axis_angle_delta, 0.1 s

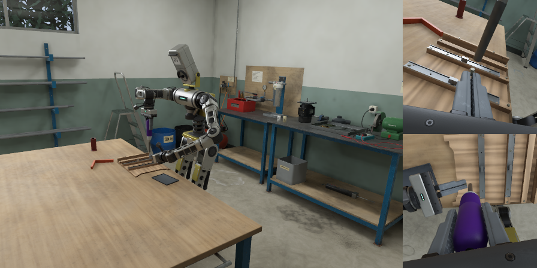R 421 92 288, 2 0 -100, 17 -98 0, 33. L 416 114 100, 16 -96 -24, -98 -19 8, 2. Base. Camera 1187 1719 708, -57 -78 -25, -81 58 3

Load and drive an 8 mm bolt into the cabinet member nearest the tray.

right position: -0.5 0.2 0.0; gripper: 2.4
left position: 0.1 -0.7 -0.2; rotation: -0.45 -0.85 -0.26 5.7; gripper: 0.0
base: 0.0 0.0 0.0
